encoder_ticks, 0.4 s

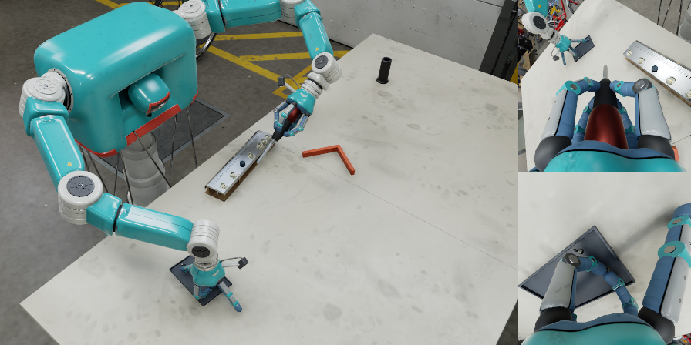R joints 71 39 -77 59 -95 74 -57, 579 -261 0, 1 0 -100, 1 -100 0, 0, tips 0 -6 109, 96 0 109, 0 7 109, -96 0 109. L joints 89 65 -91 89 -25 57 -163, 487 157 223, -13 -78 -62, -99 6 13, 22, tips 0 19 121, 17 0 122, 0 -17 121, -18 0 121. Torso joints 395. Base. Camera 1098 -713 1091, -45 56 -70, 78 63 0
2861,2495,1169,2720,972,2885,1401,0,0,-6,109,96,0,109,0,7,109,-96,0,109,3065,2790,1014,3065,1761,2696,192,22,0,19,121,17,0,122,0,-17,121,-18,0,121,395,0,0,2048

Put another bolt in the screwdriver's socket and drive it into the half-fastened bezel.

2852,2480,1165,2688,972,2877,1383,0,0,-3,107,92,0,112,0,2,106,-94,0,111,3066,2786,1014,3059,1761,2700,193,8,-1,-3,108,-13,7,101,-4,11,101,15,6,97,394,0,0,2048
